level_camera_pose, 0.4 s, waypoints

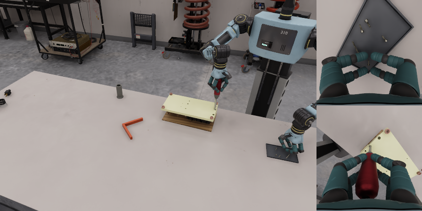R 328 697 1113, 4 100 -1, -91 4 -42, 7, tips 19 -12 128, 19 11 127, -19 11 128, -19 -11 128. L 675 914 857, -3 100 -1, -31 0 95, 4, tips 19 10 109, 19 -10 109, -19 -10 109, -19 10 109. Base. Camera 929, 0 59 81, 100 0 0
R582674528504600499409504458007t500500500i500500500m500500500r500500500 L669729464497600499469500595004t500500500i500500500m500500500r500500500 B500500500

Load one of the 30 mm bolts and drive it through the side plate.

R582674528504600499409504458000t500506498i503491496m503492497r503510496 Lr500501500
